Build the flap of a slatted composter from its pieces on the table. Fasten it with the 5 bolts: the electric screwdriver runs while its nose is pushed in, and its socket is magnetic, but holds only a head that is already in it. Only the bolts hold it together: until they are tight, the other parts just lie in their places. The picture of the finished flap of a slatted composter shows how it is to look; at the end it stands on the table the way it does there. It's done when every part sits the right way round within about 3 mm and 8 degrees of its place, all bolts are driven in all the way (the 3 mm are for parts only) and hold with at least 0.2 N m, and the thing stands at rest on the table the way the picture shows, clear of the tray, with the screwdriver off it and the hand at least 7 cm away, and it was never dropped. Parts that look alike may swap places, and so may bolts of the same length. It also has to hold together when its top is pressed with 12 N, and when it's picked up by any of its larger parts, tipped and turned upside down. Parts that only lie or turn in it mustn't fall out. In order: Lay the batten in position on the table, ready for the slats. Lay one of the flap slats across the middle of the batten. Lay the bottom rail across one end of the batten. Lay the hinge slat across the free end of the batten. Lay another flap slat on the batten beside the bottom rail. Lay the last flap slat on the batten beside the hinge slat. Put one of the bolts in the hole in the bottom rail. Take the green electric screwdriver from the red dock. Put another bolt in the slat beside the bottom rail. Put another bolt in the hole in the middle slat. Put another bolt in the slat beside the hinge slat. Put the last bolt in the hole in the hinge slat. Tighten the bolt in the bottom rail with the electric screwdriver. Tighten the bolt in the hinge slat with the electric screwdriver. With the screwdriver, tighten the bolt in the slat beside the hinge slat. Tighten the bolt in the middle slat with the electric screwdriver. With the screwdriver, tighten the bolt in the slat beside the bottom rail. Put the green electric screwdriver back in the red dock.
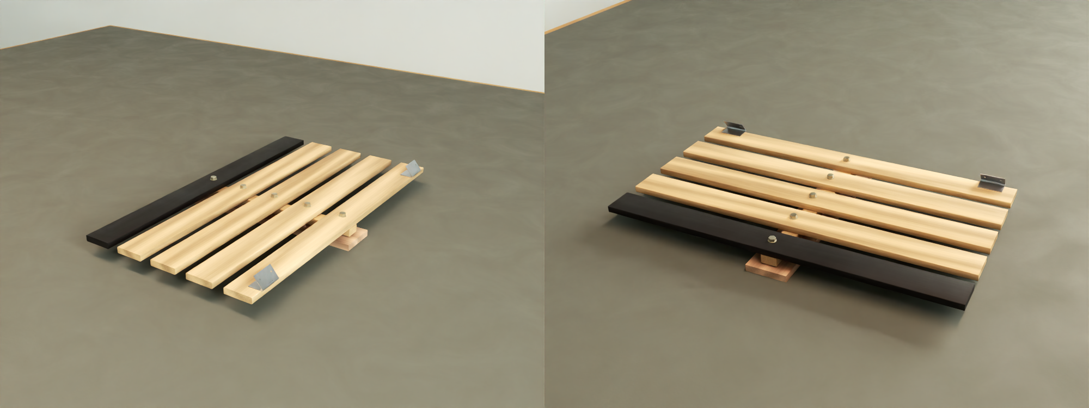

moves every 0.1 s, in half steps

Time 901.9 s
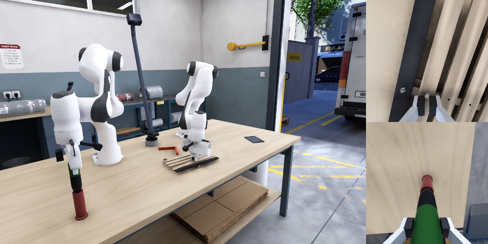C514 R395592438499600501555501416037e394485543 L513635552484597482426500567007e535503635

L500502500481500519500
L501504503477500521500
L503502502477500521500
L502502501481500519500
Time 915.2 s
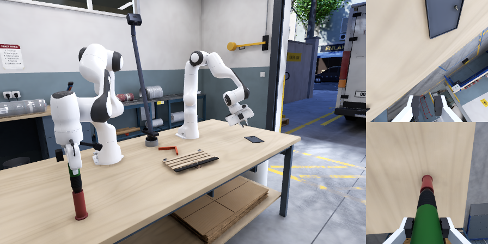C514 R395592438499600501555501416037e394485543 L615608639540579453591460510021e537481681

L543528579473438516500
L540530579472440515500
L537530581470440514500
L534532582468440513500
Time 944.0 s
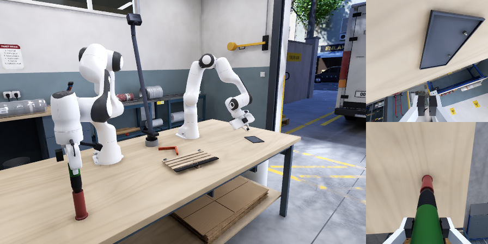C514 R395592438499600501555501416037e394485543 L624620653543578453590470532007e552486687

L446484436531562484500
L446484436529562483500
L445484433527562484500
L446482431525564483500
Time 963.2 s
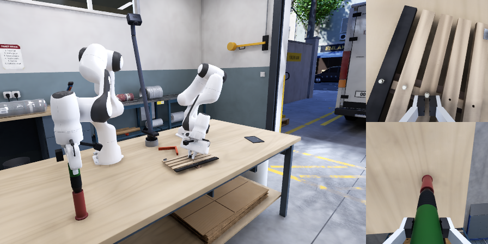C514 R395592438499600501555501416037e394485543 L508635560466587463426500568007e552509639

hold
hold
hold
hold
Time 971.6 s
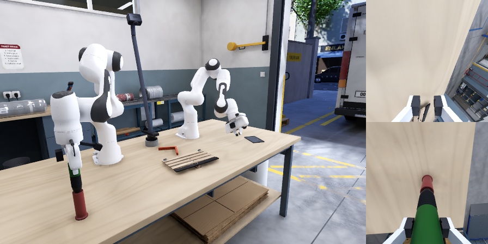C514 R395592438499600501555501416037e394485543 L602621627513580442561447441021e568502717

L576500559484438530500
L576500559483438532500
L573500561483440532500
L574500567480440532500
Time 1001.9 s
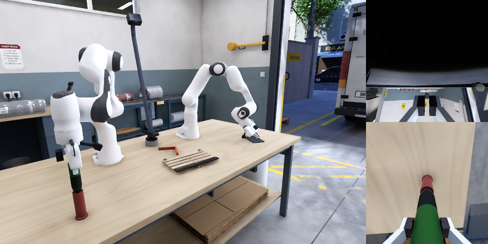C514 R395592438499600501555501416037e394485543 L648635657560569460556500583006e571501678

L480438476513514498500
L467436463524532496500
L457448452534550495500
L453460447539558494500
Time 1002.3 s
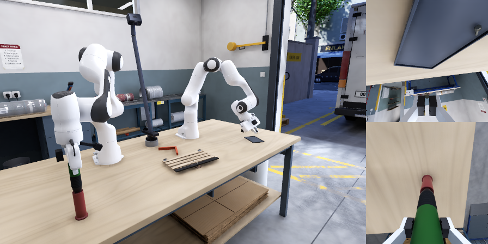C514 R395592438499600501555501416037e394485543 L641623649551575458576484564006e561493677

L452468444539560494500
L450474443537562493500
L449476442534564491500
L446482443531564491500
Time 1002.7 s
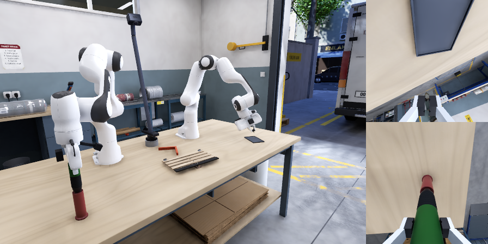C514 R395592438499600501555501416037e394485543 L630618638537583458593468518006e553489673

L447484441530564490500
L448486444528564489500
L446488443526566488500
L446490443523566489500
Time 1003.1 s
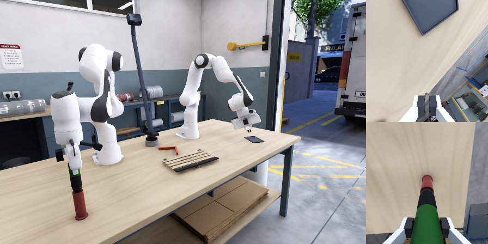C514 R395592438499600501555501416037e394485543 L619615626524589461587462467006e547486671

L442492443522566488500
L439492446520566487500
L436494448517568487500
L434500447517568487500
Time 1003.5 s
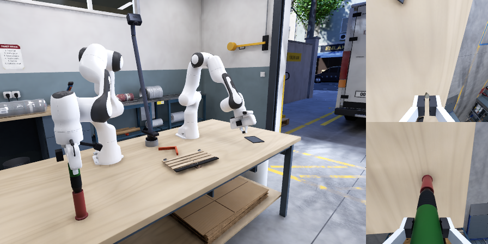C514 R395592438499600501555501416037e394485543 L606614615514593465556463426006e540484670

L434504443516568486500
L434506440513568487500
L434504443511568486500
L429504444511568486500
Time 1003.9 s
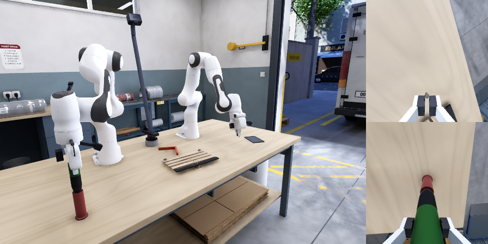C514 R395592438499600501555501416037e394485543 L592615603507595469509469405006e537484667

L424506444509568485500
L421506446508570486500
L418504449508570486500
L418502449507568485500
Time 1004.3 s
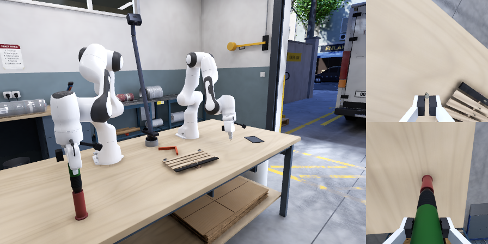C514 R395592438499600501555501416037e394485543 L576616592503596474458477412006e533484665

L421504453506568487500
L419502457505570489500
L417500463505570489500
L413498470505570489500
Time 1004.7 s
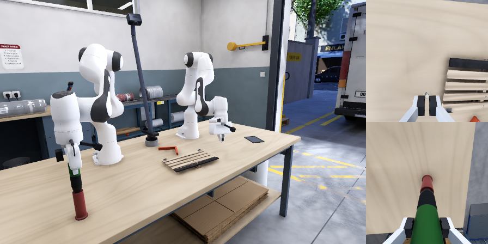C514 R395592438499600501555501416037e394485543 L559617584499597477419486443006e530484662

L414500475505570489500
L418500477504570490500
L422504478503570492500
L422504478501570494500
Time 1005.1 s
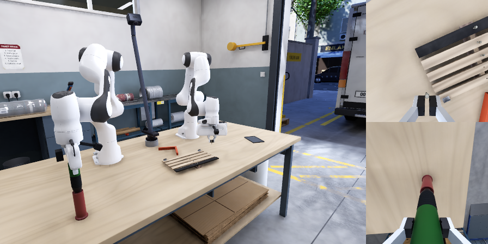C514 R395592438499600501555501416037e394485543 L542617579495598481401494491006e527484661

L421506475501570494500
L420504474501570494500
L420504474500570496500
L421502475499572497500
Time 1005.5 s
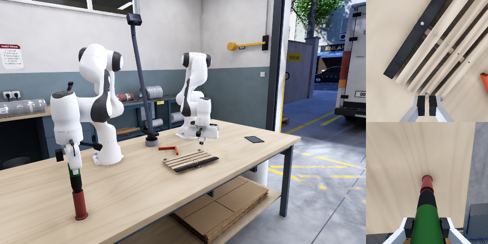C514 R395592438499600501555501416037e393485543 L525618574491598485409498541006e526485658

L422506478499570497500
L421512475498570499500
L421520475498566499500
L432536477497548501500
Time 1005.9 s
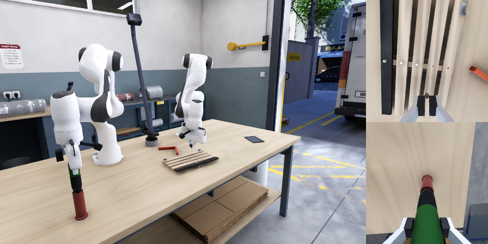C514 R395592438499600501555501416037e393485543 L509621569486599490440500580006e527488652

L447548483497526501500
L469552493499510502500
L487542499
L497526501
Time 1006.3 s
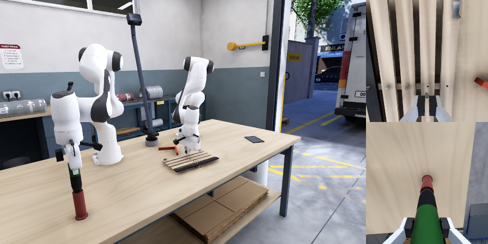C514 R395592438499600501555501416037e394485543 L503630567485598491446499584006e528495643

hold
L500500500
hold
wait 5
L500500500501502498500
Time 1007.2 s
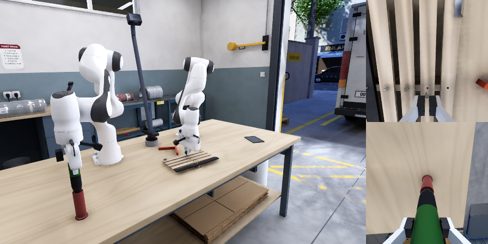C514 R395592438499600501555501416037e394485543 L503631567485598491446500584006e528495642

hold
L500500500500500500500
hold
hold
hold
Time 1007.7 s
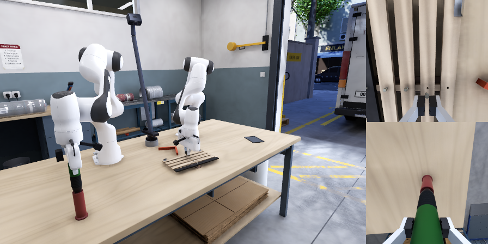C514 R395592438499600501555501416037e394485543 L503631567485598491446500584006e528495642

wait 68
L502504501
L501508503
L501512503
L499512502
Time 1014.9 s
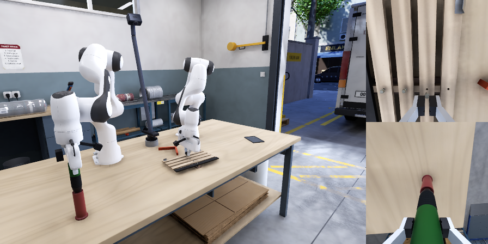C514 R395592438499600501555501416037e394485543 L503633568485598491446500584006e528496641

L499510502
L497506501
L498504499
L500504500499500502500
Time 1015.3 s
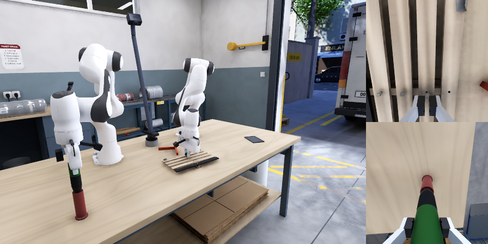C514 R395592438499600501555501416037e394485543 L503634568485598491446500584006e528497640

L500504500497500505500
L500502500495500508500
L500502500492500514500
L499502502488500519500
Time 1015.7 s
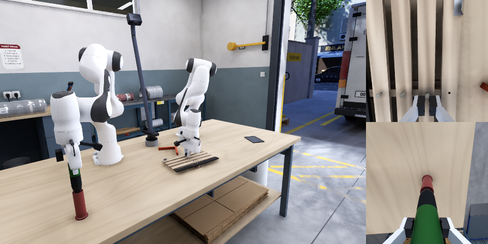C514 R395592438499600501555501416037e394485543 L503634568478597486446500584006e533498640

L501504503485500524500
L502504501484500525500
L503504499484500525500
L500502500485500524500
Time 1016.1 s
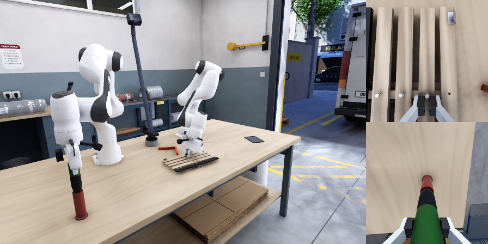C514 R395592438499600501555501416037e393485543 L503635568463590476446500584006e549504641

L500500500491500515500
hold
hold
hold
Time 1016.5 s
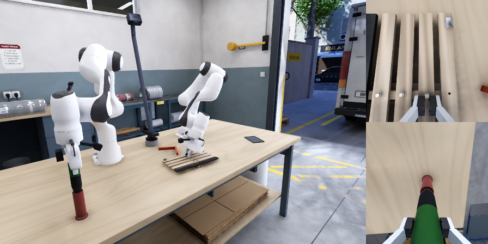C514 R395592438499600501555501416037e394485543 L503635568459587474446500584006e556508643

hold
hold
hold
hold
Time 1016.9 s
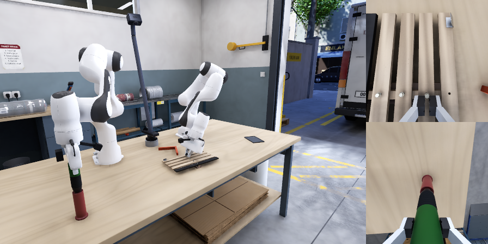C514 R395592438499600501555501416037e394485543 L503635568459587474446500584006e556508643

hold
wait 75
L500500500502500501515
L500500500500500500509
hold
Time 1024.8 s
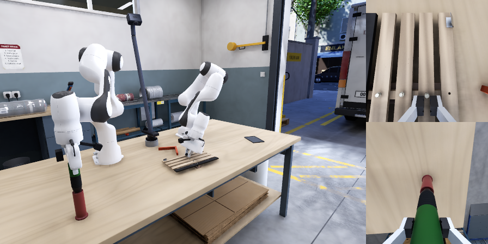C514 R395592438499600501555501416037e394485543 L503635568459587474446500584016e556508643

L500500500
hold
hold
hold
